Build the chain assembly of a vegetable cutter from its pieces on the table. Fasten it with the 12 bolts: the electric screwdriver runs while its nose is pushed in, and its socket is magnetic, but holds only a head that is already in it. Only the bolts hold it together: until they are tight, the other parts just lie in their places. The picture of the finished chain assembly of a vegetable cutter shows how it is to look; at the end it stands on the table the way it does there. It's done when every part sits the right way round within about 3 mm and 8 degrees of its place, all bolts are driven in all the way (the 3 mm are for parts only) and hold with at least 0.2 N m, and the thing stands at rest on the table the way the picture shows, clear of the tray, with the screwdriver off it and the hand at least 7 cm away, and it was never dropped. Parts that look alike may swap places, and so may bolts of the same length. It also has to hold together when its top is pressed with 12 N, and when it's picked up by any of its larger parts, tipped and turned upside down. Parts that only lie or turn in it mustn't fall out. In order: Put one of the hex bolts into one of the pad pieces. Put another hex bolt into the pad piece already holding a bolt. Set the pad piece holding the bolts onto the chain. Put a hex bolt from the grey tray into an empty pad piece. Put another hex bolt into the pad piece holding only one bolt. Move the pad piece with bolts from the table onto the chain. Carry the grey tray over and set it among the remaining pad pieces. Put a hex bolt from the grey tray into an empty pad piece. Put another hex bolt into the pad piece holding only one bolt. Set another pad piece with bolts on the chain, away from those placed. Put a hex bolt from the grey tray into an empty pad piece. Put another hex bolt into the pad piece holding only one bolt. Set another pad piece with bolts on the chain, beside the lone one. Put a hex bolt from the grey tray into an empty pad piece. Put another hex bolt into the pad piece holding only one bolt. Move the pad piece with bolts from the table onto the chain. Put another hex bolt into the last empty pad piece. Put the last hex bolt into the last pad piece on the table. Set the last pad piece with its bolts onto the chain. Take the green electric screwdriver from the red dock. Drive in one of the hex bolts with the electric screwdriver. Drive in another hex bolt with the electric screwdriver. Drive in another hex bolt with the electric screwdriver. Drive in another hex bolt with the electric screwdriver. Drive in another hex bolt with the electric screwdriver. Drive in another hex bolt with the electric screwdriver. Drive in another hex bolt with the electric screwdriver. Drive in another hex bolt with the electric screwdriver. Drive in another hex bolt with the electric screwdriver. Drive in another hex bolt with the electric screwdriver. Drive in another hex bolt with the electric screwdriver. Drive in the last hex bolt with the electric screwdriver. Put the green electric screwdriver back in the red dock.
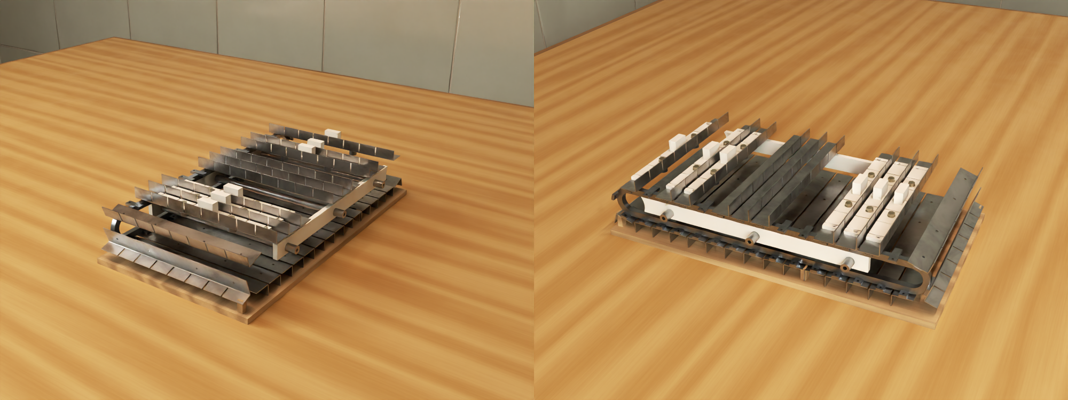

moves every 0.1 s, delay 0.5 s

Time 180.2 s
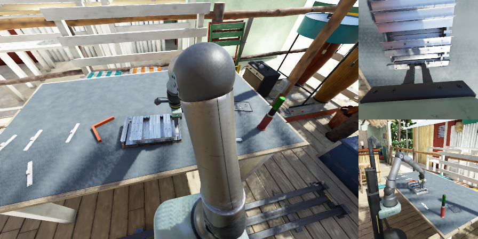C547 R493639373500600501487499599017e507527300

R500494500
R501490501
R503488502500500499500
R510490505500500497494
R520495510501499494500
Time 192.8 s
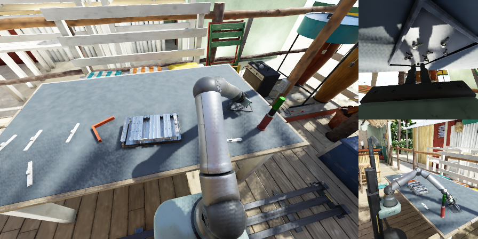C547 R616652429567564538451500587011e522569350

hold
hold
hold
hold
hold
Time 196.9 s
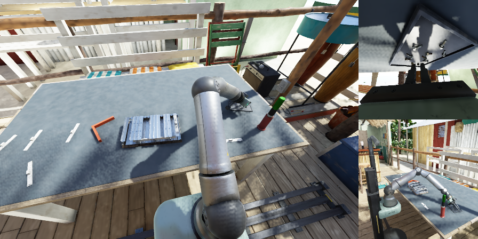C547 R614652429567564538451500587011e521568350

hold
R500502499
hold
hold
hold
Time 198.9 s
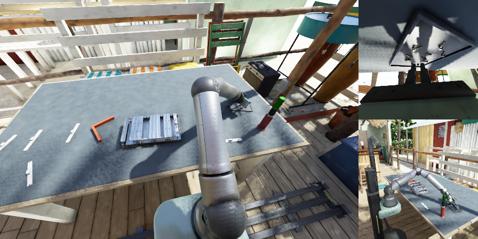C547 R614652428567564538451499587011e521568349

hold
hold
R501500499500500500506
R501500500500500500506
R500500500500500500506
R500500500500500500506
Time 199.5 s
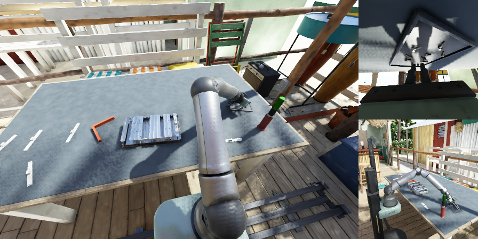C547 R614652428567564537452500588011e520569350

R500500500500500500506
R500500500500500500490
hold
hold
hold
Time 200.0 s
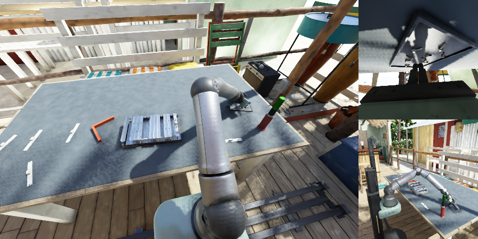C547 R614652428567564537452500588001e520569350

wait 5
R501500500500500500514
R501500500500500500510
R500500500
hold
hold
R500496500
R500490500
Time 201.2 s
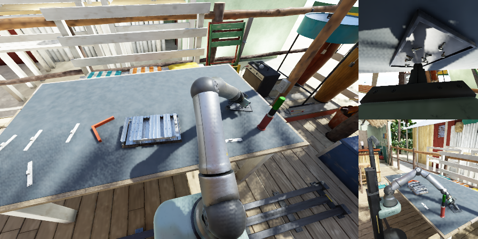C547 R614652428567564537452500588010e520569350

R500485500499500501500
R500483500497500504540
R499483499494500511540
R498484499490500518540
R496486498487501523540
R491490498486501527540
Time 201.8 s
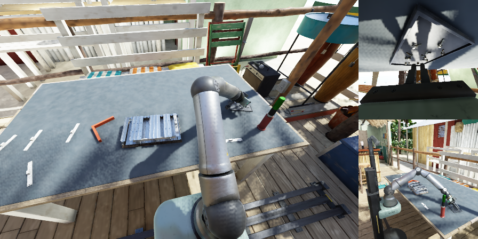C547 R614650428567564537452500588010e520567349

R486494496486502528531
R485496494487504527500
R486499495488503523500
R490500496491502519500
R493502499494502514500
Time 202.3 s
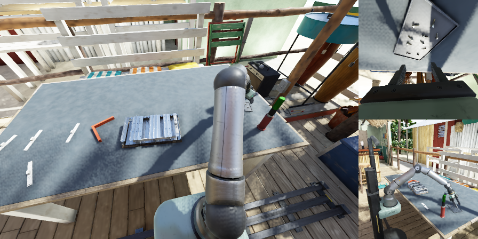C547 R612641428545586524453501588090e546557341

R497502500496501509500
R498502500
hold
hold
hold
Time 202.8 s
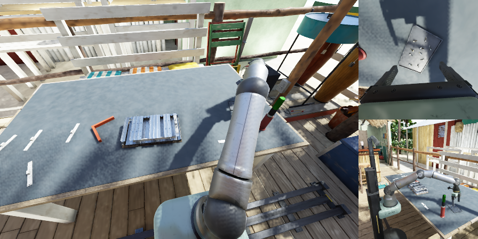C547 R606639425508600504456500590110e560567343

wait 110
R500500500500500500460
R500502500500502500460
R500504499500505500460
R501505497500510500460
R502505495500515500460
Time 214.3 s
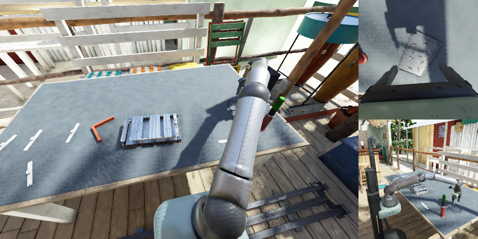C547 R605640425500600500457500590110e563572345

R502507494500520500486
R503508493500525500500
R503508492500527500500
R503507492500526500500
R503506494500523500500
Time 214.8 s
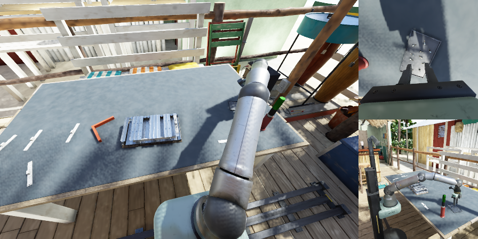C547 R605642424500600500471500596022e563571345

R502506495500519500500
R501506496500513500500
R501504497500507500500
R501502499500503500500
R500501500
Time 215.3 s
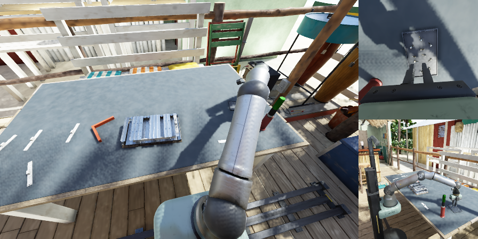C547 R607646420500600500519500598019e561569344

hold
hold
hold
hold
hold
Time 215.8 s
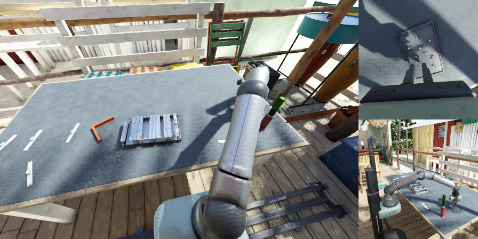C547 R607648419500600500532500595019e560568344

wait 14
R500502500
R499506500
R499510500
R499511500
R500510500
R500508500
R500506500
hold
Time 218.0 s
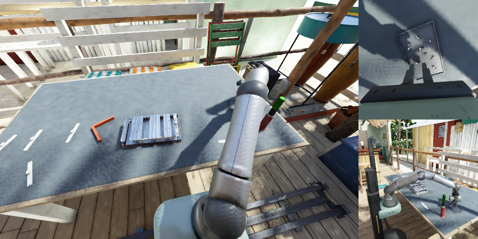C547 R607650419500600500532500595019e560569344

hold
R500500500499500500497
R500500500499500500496
hold
R501499500500500500497
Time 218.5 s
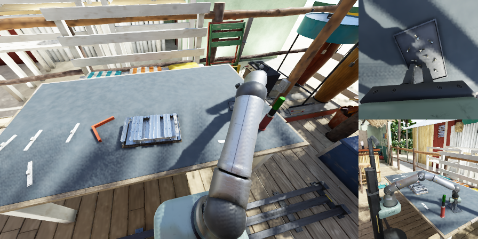C547 R607654419500600500532500595019e560570345

hold
R500500500
hold
hold
hold
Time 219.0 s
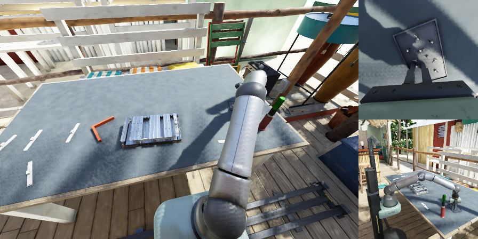C547 R607654419500600499532501595013e560571345

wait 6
R500499500
R500495500
R500489499
R501483499
R502484499
R504495500
R505507500
R504514500
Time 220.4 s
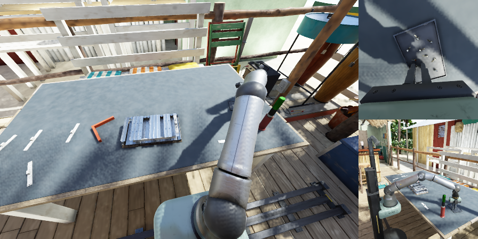C547 R607653419500600499532501595013e560571345

R502513500
R501511500
R500507500
hold
R499500500501500500506
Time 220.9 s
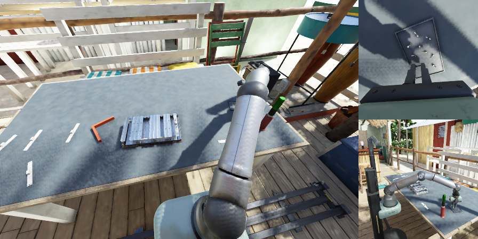C547 R609650419500600499532501595013e561570345

R500500500
hold
hold
R500499500
R500495501
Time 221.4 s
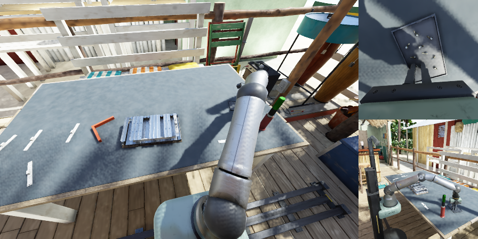C547 R609654419500600499532501595015e562572345

R500491501
R500487500
R500487499
R500491499
R500496500
R500498500
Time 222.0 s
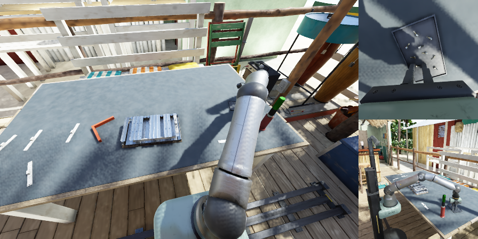C547 R609653419500600500532500595019e561571345

hold
hold
hold
hold
hold
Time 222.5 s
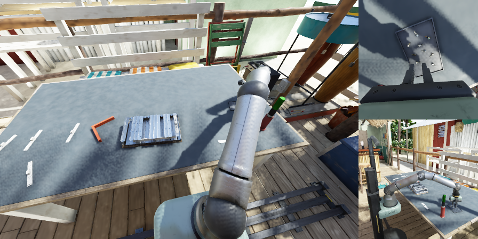C547 R609648419500600500532500595019e561569344

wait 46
R501500500499500499497
R501501501498499496496
R501502503498495493508
R502502505498489490500
R504501506498483488497
R505501508498477486500
R506501510499474486497
R506501511501472486500
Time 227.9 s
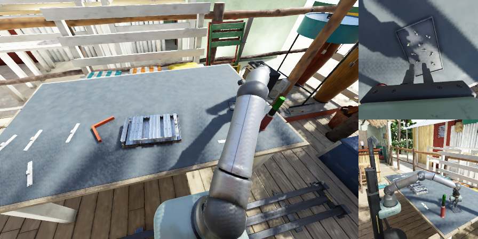C547 R609648419502600498531501595019e560570345

R506501509503472486500
R505500509504473486500
R505501509506477484500
R504502508508485483500
R503502506509493482503
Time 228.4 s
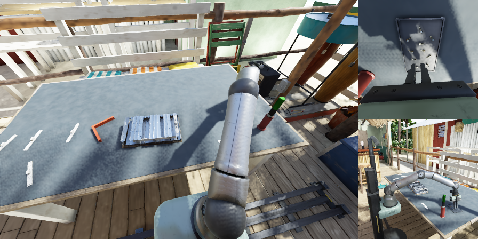C547 R612649423525597501496500600012e553568346

R503502504510498481500
R502501503510500483497
R501500502507500488500
R501500501504500492500
R500500500502501496500
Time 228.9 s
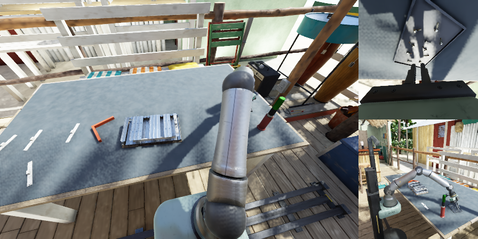C547 R615650428547584525453500588012e544560344

hold
hold
R501500500500500500503
hold
R500500500500500500497
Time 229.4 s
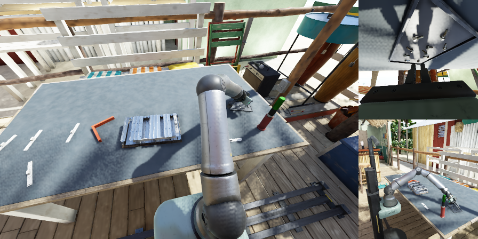C547 R616650429566565538451500587012e524567349

hold
hold
hold
hold
hold
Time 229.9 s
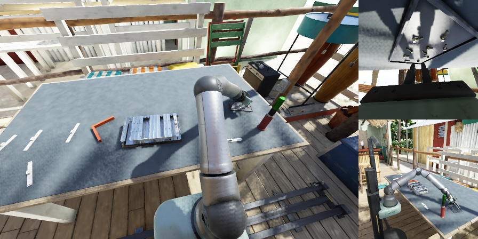C547 R616650429567564537451500587015e523567349

hold
R500500500500500500503
hold
R500500500500500500497
hold
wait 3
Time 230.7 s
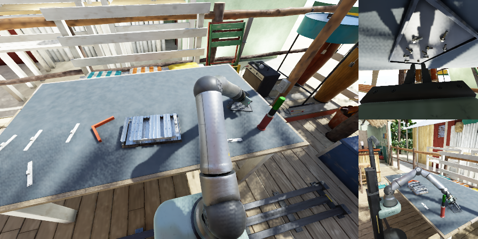C547 R616650429567564537451500587015e523567349

hold
R500500500500500500503
hold
hold
R500500500500500500497
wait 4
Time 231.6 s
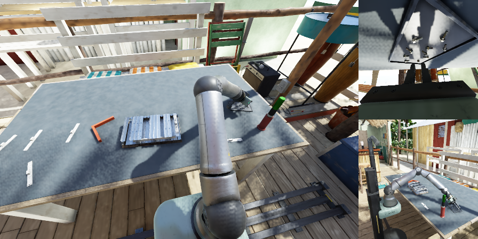C547 R616650429567564537451500587015e523567349

hold
R500500500500500500503
hold
R500500500500500500497
hold
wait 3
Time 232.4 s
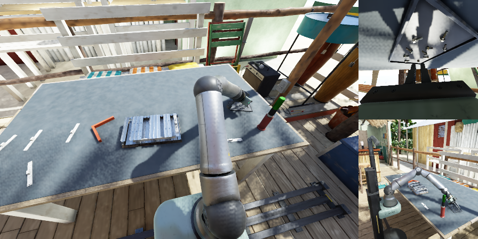C547 R616650429567564537451500587014e523567349

hold
hold
R500500500500500500503
hold
R500500500500500500497
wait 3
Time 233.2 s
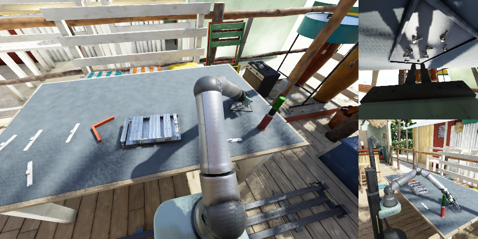C547 R616650429567564537451500587011e523567349

hold
hold
R500500500500500500503
hold
R500500500500500500497
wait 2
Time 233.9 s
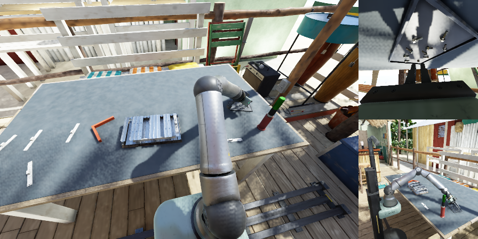C547 R616650429567564537451500587011e523567349

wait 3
R500500500500500500503
hold
R500500500500500500497
hold
hold
